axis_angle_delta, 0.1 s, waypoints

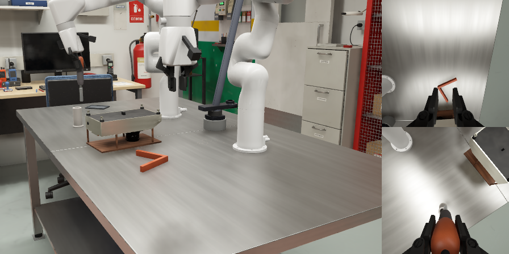R 503 -311 285, -25 17 -96, 55 84 0, 34. L 441 481 290, 0 0 -100, 100 0 0, 25. Camera 983 1499 439, -48 -84 -23, -87 50 0

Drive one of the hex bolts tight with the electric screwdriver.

right position: -2.7 3.7 1.5; rotation: 0.06 0.14 -0.99 4.0; gripper: 0.0
left position: 0.0 0.0 0.0; rotation: -0.76 0.35 0.55 0.7
